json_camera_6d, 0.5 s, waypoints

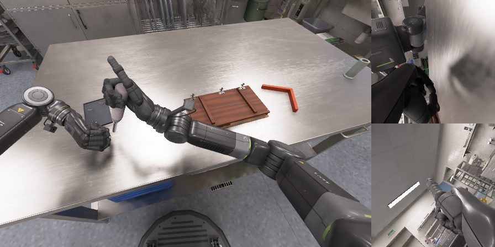R -197 -65 320, -76 12 -63, -34 -91 23, 0, tips 66 95 80, 22 35 69, 5 31 62, -11 28 58, -27 37 70. L -252 51 523, 77 13 63, -32 -77 55, 0, tips 18 -39 106, 20 -52 108, 7 -44 67, -10 -42 60, -22 -40 55. Base. Camera 488, 1 -58 -82
{"right": {"position": [-0.197, -0.065, 0.320], "rotation": [0.548, -0.394, -0.738, -0.339, -0.911, 0.234], "gripper": 0.000, "thumb": [0.066, 0.095, 0.080], "index": [0.022, 0.035, 0.069], "middle": [0.005, 0.031, 0.062], "ring": [-0.011, 0.028, 0.058], "little": [-0.027, 0.037, 0.070]}, "left": {"position": [-0.252, 0.051, 0.523], "rotation": [-0.554, 0.620, 0.556, -0.317, -0.774, 0.548], "gripper": 0.000, "thumb": [0.018, -0.039, 0.106], "index": [0.020, -0.052, 0.108], "middle": [0.007, -0.044, 0.067], "ring": [-0.010, -0.042, 0.060], "little": [-0.022, -0.040, 0.055]}, "base": [0.000, 0.000, 0.000]}

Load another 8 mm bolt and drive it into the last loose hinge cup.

{"right": {"position": [-0.204, -0.053, 0.315], "rotation": [0.552, -0.375, -0.744, -0.317, -0.920, 0.229], "gripper": 0.000, "thumb": [0.064, 0.096, 0.080], "index": [0.022, 0.038, 0.063], "middle": [0.005, 0.035, 0.056], "ring": [-0.011, 0.031, 0.054], "little": [-0.027, 0.037, 0.067]}, "left": {"position": [-0.252, 0.051, 0.523], "rotation": [-0.554, 0.620, 0.556, -0.317, -0.774, 0.548], "gripper": 0.000, "thumb": [0.018, -0.040, 0.106], "index": [0.020, -0.049, 0.106], "middle": [0.007, -0.044, 0.067], "ring": [-0.010, -0.041, 0.061], "little": [-0.021, -0.040, 0.055]}, "base": [0.000, 0.000, 0.000]}
